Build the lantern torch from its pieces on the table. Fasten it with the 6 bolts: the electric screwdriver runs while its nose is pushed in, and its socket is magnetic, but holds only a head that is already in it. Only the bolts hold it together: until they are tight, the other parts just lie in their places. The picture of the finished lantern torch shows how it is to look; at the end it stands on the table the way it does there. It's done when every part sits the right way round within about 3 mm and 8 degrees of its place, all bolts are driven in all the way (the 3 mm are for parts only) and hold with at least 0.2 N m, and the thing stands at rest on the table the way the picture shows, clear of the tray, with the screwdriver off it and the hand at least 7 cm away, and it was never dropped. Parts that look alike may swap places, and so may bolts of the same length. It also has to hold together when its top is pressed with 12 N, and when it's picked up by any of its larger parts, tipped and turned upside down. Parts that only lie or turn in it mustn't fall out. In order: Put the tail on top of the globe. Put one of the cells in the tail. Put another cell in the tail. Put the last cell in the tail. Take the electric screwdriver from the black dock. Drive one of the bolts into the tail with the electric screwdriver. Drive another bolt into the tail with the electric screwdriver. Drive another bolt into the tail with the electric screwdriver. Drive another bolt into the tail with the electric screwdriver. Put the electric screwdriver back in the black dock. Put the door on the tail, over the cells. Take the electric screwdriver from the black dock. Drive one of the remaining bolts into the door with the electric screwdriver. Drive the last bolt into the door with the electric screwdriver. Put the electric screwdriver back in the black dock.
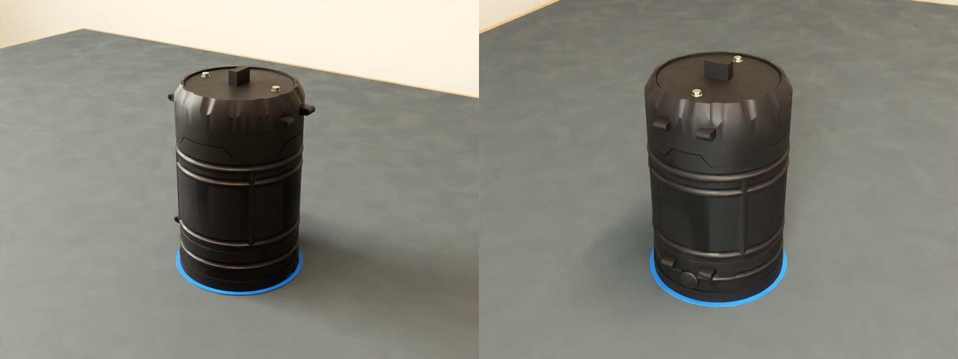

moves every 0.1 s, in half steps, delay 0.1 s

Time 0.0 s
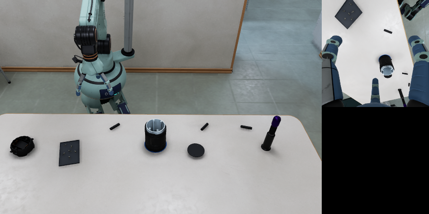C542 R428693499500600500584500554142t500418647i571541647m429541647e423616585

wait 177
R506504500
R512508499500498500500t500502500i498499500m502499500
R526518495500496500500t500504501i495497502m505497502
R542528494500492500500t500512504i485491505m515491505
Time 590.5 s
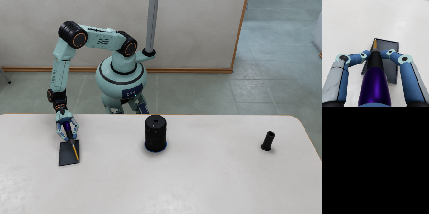C542 R390762486540542419413545480022t500480646i516510646m485510646e398657552

R502504498513506486500t499532479m535475466
R502504498515510479500t499532479
R504502500515512475500t499532480i462479467
R504502500517512475500t499532480
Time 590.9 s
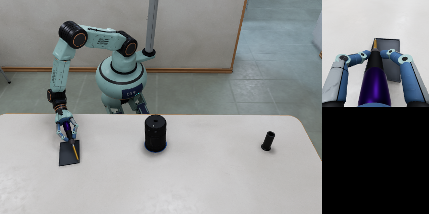C542 R389762486541542419418556488022t500480646i517510646m485510646e398657552

R504502498517512475500t499532479
R504502498517510475500t499532479
R502502500517510475500t499532479
R504502500517512475500t499532479
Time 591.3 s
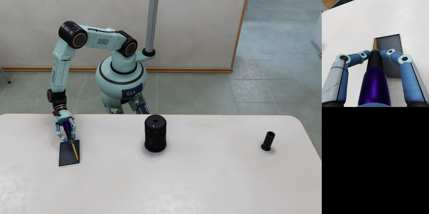C542 R390762486541542419430572502022t500480646i517510646m485510646e398657552

R504502500515512475500t499532480
R504502498515510475500t499532480
R504502498515510477500t499532479
R504500500513506482500t499532479
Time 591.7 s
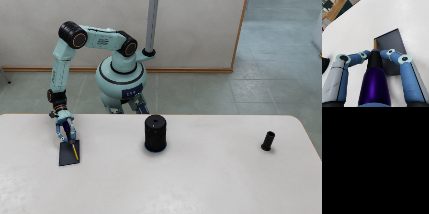C542 R390763486541542419444581514022t500480646i517510646m485510646e398658552

Rt499532480
R504500500504498498500t499532479
Rt499532479
Rt499532479
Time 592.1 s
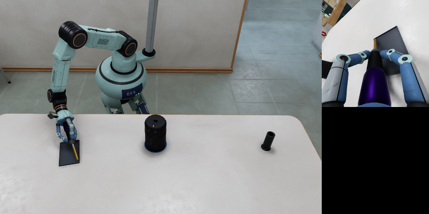C542 R390763486540542419451585520022t500480646i517510646m485510646e398657552

Rt499532479
Rt499532479
Rt499532479
Rt499532479
Rt499532479
R504502500502496502500t499532479
R504502498498490512500t499532479
R504502498491484520500t499532480m535475466
R502502500489482526500t499532480
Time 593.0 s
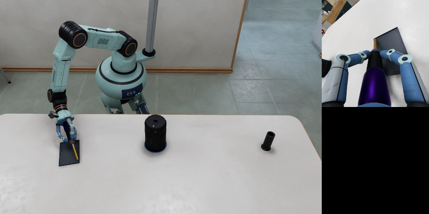C542 R390762486540542419445582516022t500480646i517510646m485510646e398657552

R502502500489482528500t499532479
R504500498491482528500t499532480
R504502498491482528500t499532480
R504502500489482530500t499532480
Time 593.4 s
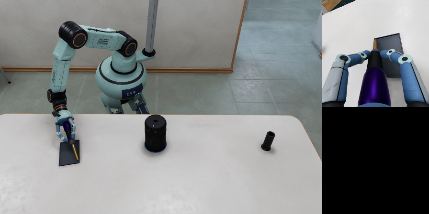C542 R390762485540542419429570501022t500480646i517510646m485510646e398657552

R502502500489482528500t499532480
R502502498491482528500t499532480
R502502498491482530500t499532479
R504502498489482530500t499532480
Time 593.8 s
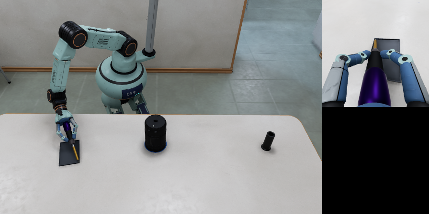C542 R390762485541543419417553486022t500480646i517510646m485510646e398657552

R504502498489482530500t499532480
R502502498491484528500t499532479
R502502498491484528500t499532479
R502504498491482530500t499532479
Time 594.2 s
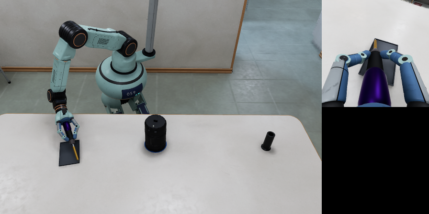C542 R390762485540543419410533473022t500480646i516510646m485510646e398657552

R502504498491482530500t499532480
R502502498491484530500t499532479
R502502498489484530500t499532479
R502502498491482530500t499532479
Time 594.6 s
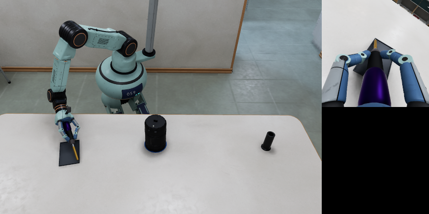C542 R390762485540543419409513462022t500480646i516510646m485510646e398657552

R502504498491482528500t499532480
R502504498491484528500t499532480
R502502498493486524500t499532480
R502502498497492514500t499532480
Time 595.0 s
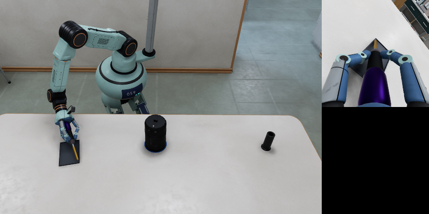C542 R390762485540543419413490452022t500481646i516510646m485510646e398657552

Rt499532479
Rt499532480
Rt499532480
Rt499532480
Rt499532480
Rt499532480
Rt499532480
Rt499532480i463478468
Rt499532480
Rt499532480
Rt499532480
Rt499532480
Rt499532480
Rt499532480
Rt499532479
Rt499532479
Rt499532480
R500500500t499532480
R498494502t499532480
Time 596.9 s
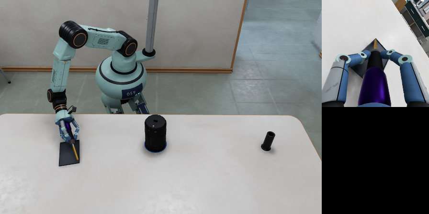C542 R390762485540543419415484449022t500481646i516510646m485510646e398657552

R494488502506498502500t499532479
R496474502510498504500t499532479m535475467
R500458500516500507500t499532480
R508444492526500513500t499532480
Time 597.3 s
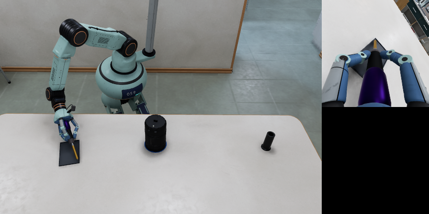C542 R389760486540546421416484448022t500480646i516510646m484509646e400654554

R517434485535498517500t499532480
R523430479543498520500t499532480
R525430473545500522500t499532479i464478468
R525432469545500524500t499532479
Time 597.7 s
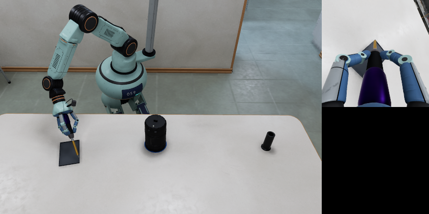C542 R392748483534568435418488444022t500480646i515510646m484509646e414638559

R527438469545500524500t499532479m535476467
R529448465545500522500t499532479
R530454461543500522500t499532480
R528460461543500522500t499532480m536476467
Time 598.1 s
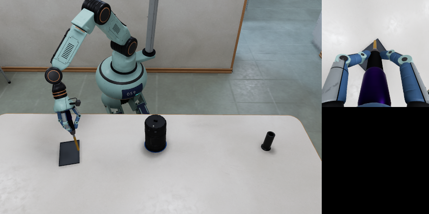C542 R398735477521590462420494441022t500480646i515510646m484509646e428632560

R527468463541500520500t499532479m536476466
R523478467535500517500t499532480
R517490473529500515500t499532480i465478469
R513494480522500511500t499532479
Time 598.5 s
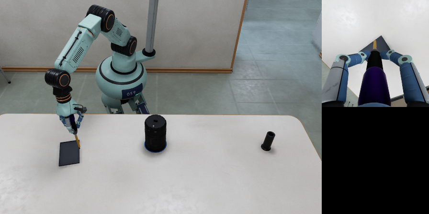C542 R402729471508599488420499440021t500480646i515510646m484509646e432638552

R508496488512500506500t499532480
Rt499532480
R502500500502500500500t499532480
Rt499532480i465477469
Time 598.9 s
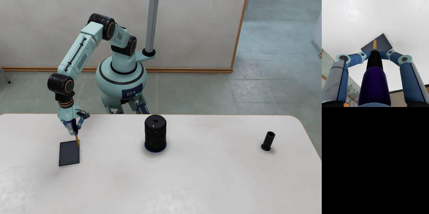C542 R404727468500600501420501440021t500480646i515510646m484509646e433644546

Rt499532480
Rt499532480
Rt498532480
Rt498532480
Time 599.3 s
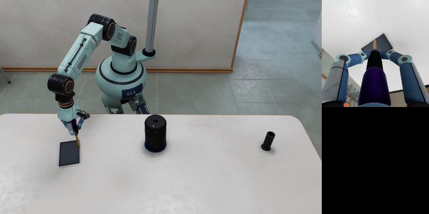C542 R405728468501600502420502440021t500480646i516510646m484509646e433644546

Rt498532480
Rt498532480m537476466
Rt498532480
Rt498532480m537476465
Rt498532480
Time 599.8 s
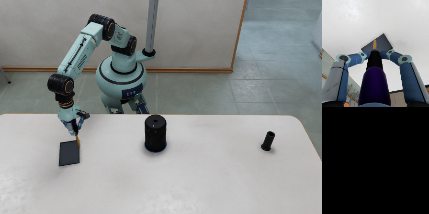C542 R405728468501600502420502440021t500480646i516510646m485509646e433644546

R502494500t498532480
R508486502t498532480
R516476505498496500500t498532480
R528466509500492500500t498532480i465477469
R543456514500490500500t498532480
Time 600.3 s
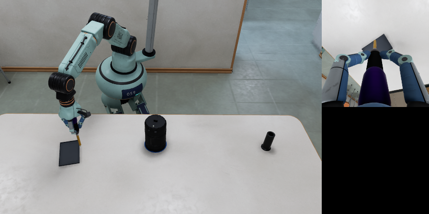C542 R406726468501600502420501440021t500480646i516510646m485509646e434642547

R557452516500486500500t498532480
R567454521500482500500t498532480
R571458525500482500500t498532480
R575460525500482498500t498532479
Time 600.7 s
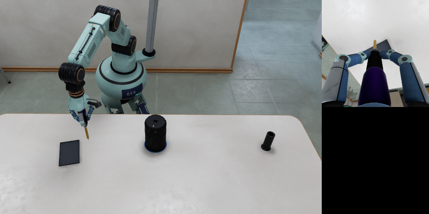C542 R418716472500600501428501431021t500480646i516510646m485509646e441636553

R577462523500484498500t498532479
R577464523502484500500t498532479
R577466523502484500500t498532480
R579466525500486498500t498532480
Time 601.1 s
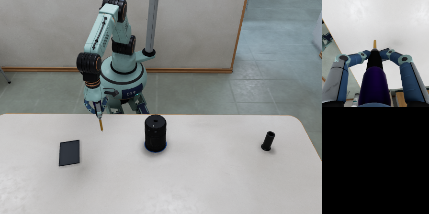C542 R435708477500600501437501422021t500480646i516510646m485509646e448629561

R577468525500486498500t498532480
R581470525500484500500t498532479
R581476525500486500500t498532480m537476465
R583476527500486498500t498532480
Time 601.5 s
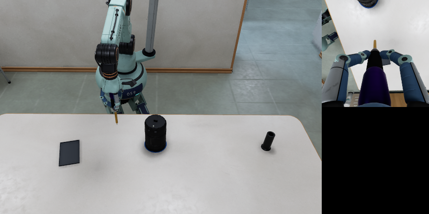C542 R450702482500600501445501416021t500480646i516510646m485509646e455624568

R581478527500484498500t498532480i466477470
R581482527502482498500t498532480
R581484527502482500500t498532480
R581486527500482500500t498532480
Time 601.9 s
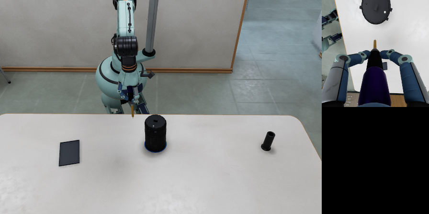C542 R470697488500600501457501410021t500480646i516509646m485509646e460622573

R581490529500480498500t498532480
R573494529500480498500t498532480i465478470
R561500522500480498500t498532480
R549504514500480498500t498532480
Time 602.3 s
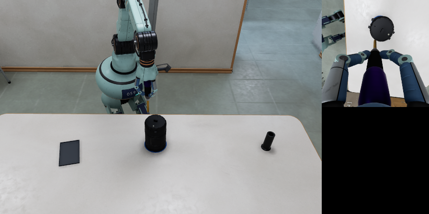C542 R487695495500600501471501404021t500480646i516509646m485509646e464621577

R536508507500484498500t498532480
R522510505500490500500t498532480
R512510502500494500500t498532480
R506506502t498532480
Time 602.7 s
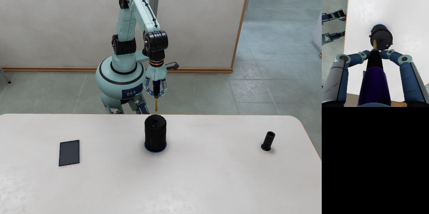C542 R496697497500600500482500402021t500480646i516509646m485509646e466621577

Rt498532480i466478470
R500498500t498532480
Rt498532480
Rt498532480
Rt498532480
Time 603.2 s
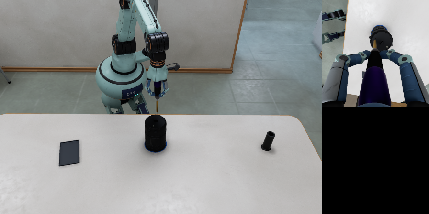C542 R497698497500600500484500401021t500480646i516509646m485509646e466621577

Rt498532479
Rt498532479
Rt498532479
Rt498532479
Rt498532479
Rt498532479
Rt498532479
Rt498532480
Rt498532480
R500500500t498532479
R498504498500498500500t498532479
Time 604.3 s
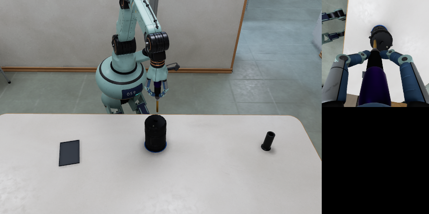C542 R497698497500600500484500401021t500480646i516509646m485509646e466621577

R498506496t498532479
R500508498t498532480
R500508500t498532480
R500508500t498532480i466478471
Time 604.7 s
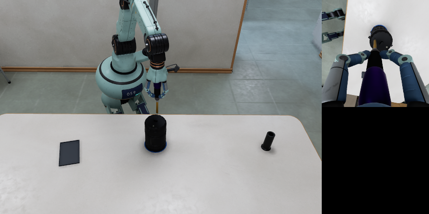C542 R496699496500600501484501401021t500480646i516509646m485509646e466622576

R500508500t498532479m537475464
R500508502t498532479
R500510502t498532480
R500510500t498532480
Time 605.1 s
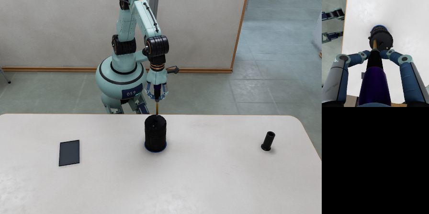C542 R496702496500600501484501401021t500480646i516509646m485509646e466622576

R500508500t498532480
R500498500t498532480
Rt498532480
Rt498532480
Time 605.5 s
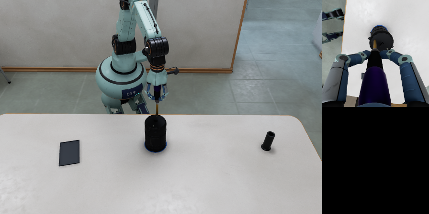C542 R496703496500600500484500401021t500480646i516509646m485509646e466622576

Rt498532479
Rt498532479
Rt498532480
Rt498532480
Rt498532480
R498504500500502498500t498532479
R498510502t498532479
R498512502500500498500t498532479m536475465
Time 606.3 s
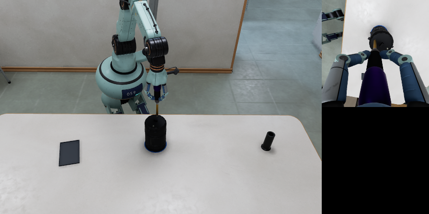C542 R496703496501600500484501401021t500480646i516509646m485509646e466622576

R500508500t498532479
Rt498532480m536476466
Rt498532479
Rt498532479
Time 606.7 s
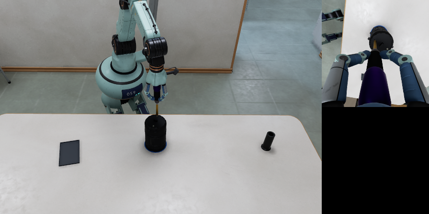C542 R496704496501600500484500401021t500480646i516510646m485509646e466622576

R498508500t498532479
Rt498532480
R500508500t498532480
R502506500t498532480m536475465
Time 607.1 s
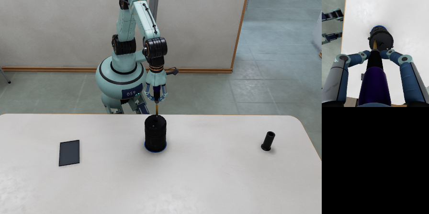C542 R496704496501600500484500401021t500481646i516510646m485510646e466622576

R504508500t498532480i466479472
Rt498532480m536475466
R502508502t498532479m535476467
Rt498532479
